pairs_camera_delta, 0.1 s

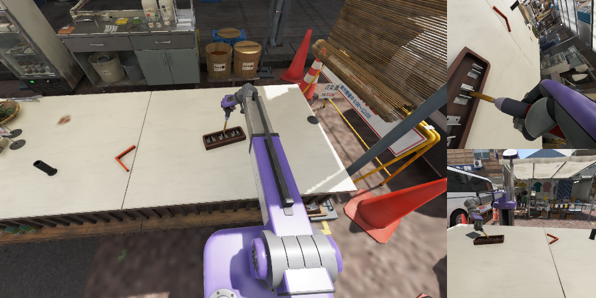R 28 -235 1066, 6 27 96, -98 -15 11, 7, tips 15 36 120, 21 59 122, 4 56 122, -12 55 120, -27 56 107. Base. Head -5 54. Camera 1653, 0 -59 -81

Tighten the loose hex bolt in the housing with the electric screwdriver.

position x=+0 y=+11 z=-19 rotation rx=+7.5 ry=+2.9 rz=-2.1 grip=-7 thumb thumb_x=+1 thumb_y=+11 thumb_z=-3 index index_x=+0 index_y=-8 index_z=-2 middle middle_x=+0 middle_y=+0 middle_z=+0 ring ring_x=+0 ring_y=+0 ring_z=+0 little little_x=+0 little_y=+0 little_z=+0 | base forward=+0 left=+0 turn_left=+0.0
